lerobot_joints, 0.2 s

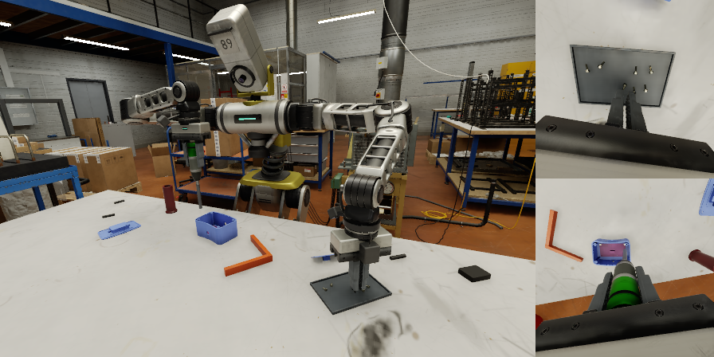R joints 99 26 -81 112 -78 99 -94, 356 -54 247, 0 0 -100, 1 -100 0, 35. L joints 90 66 -114 80 -86 66 -131, 449 450 32, 0 1 -100, -58 81 1, 6. Torso joints 370. Base. Camera 934 491 406, -86 -44 -28, -44 90 -5
{"right_j1.pos": 98.7, "right_j2.pos": 26.3, "right_j3.pos": -81.3, "right_j4.pos": 111.9, "right_j5.pos": -77.9, "right_j6.pos": 98.9, "right_j7.pos": -93.6, "right_grip.pos": 31, "left_j1.pos": 90.0, "left_j2.pos": 66.3, "left_j3.pos": -114.2, "left_j4.pos": 80.1, "left_j5.pos": -86.1, "left_j6.pos": 66.2, "left_j7.pos": -131.2, "left_grip.pos": 6, "t1.pos": 370.0, "forward.pos": 0.0, "left.pos": 0.0, "turn_left.pos": 0.0}

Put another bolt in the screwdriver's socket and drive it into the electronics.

{"right_j1.pos": 98.8, "right_j2.pos": 26.2, "right_j3.pos": -81.2, "right_j4.pos": 111.9, "right_j5.pos": -77.8, "right_j6.pos": 99.0, "right_j7.pos": -93.6, "right_grip.pos": 22, "left_j1.pos": 90.0, "left_j2.pos": 66.4, "left_j3.pos": -114.2, "left_j4.pos": 80.2, "left_j5.pos": -86.1, "left_j6.pos": 66.2, "left_j7.pos": -131.1, "left_grip.pos": 7, "t1.pos": 370.1, "forward.pos": 0.0, "left.pos": 0.0, "turn_left.pos": 0.0}
